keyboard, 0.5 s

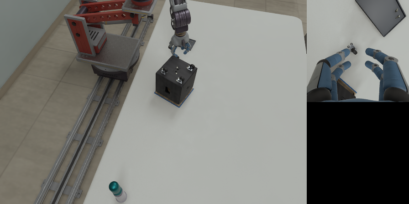R 151 928 949, 7 99 12, 94 -11 34, 37, tips 19 -27 147, 18 26 147, -18 26 146, -18 -27 146. Base. Camera 1001, 0 84 54, 100 0 0

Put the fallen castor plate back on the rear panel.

> d2 f10 s9 k10 q27
